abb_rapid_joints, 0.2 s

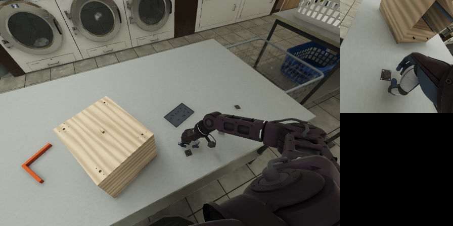R joints 22 59 -55 89 87 -42 -46, 384 -262 30, -13 -6 -99, 54 84 -12, 14, tips 14 20 90, 14 57 91, 6 36 63, -8 34 56, -18 33 50. Torso joints 754. Base. Head -26 51. Camera 118 -36 709, 56 -27 -78, -44 -90 0
MoveAbsJ [22.0,59.5,-54.7,88.7,86.8,-42.4,-46.5], vmax, fine, tool0;
g_MoveTo 14.0;
Set_thumb [13.7,20.0,90.3];
Set_index [14.2,57.0,91.4];
Set_middle [5.5,36.2,62.7];
Set_ring [-8.0,34.2,55.7];
Set_little [-17.8,33.0,49.9];
Set_torso [754.3];
Set_base [0.0,0.0,0.0];
Set_head [-25.8,51.4];

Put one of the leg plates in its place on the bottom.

MoveAbsJ [21.1,58.0,-52.2,84.1,97.8,-46.4,-71.3], vmax, fine, tool0;
g_MoveTo 9.0;
Set_thumb [13.7,24.0,88.8];
Set_index [14.8,51.0,89.4];
Set_middle [5.5,36.2,61.2];
Set_ring [-8.0,34.2,53.7];
Set_little [-17.3,33.1,49.6];
Set_head [-25.7,51.4];
